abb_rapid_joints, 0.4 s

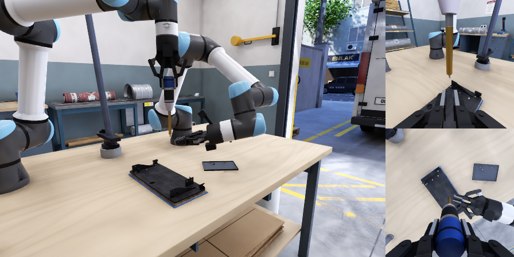R joints 39 13 73 86 89 75, 426 59 369, 0 1 -100, 58 82 1, 35. L joints 5 32 90 52 47 14, 461 87 158, -74 -63 -25, -65 76 0, 10. Camera 1067 -408 379, -72 66 -22, 67 74 0
T_ROB_R: MoveAbsJ [39.4,12.8,72.8,86.2,89.2,74.8], vmax, fine, tool0;
T_ROB_R: g_MoveTo 35.3;
T_ROB_L: MoveAbsJ [4.7,32.5,90.1,52.2,46.7,13.6], vmax, fine, tool0;
T_ROB_L: g_MoveTo 10.4;

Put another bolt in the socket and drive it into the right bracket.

T_ROB_R: MoveAbsJ [37.0,12.7,75.3,88.6,89.1,66.2], vmax, fine, tool0;
T_ROB_R: g_MoveTo 25.5;
T_ROB_L: MoveAbsJ [2.8,28.3,94.6,62.2,51.5,18.4], vmax, fine, tool0;
T_ROB_L: g_MoveTo 18.0;
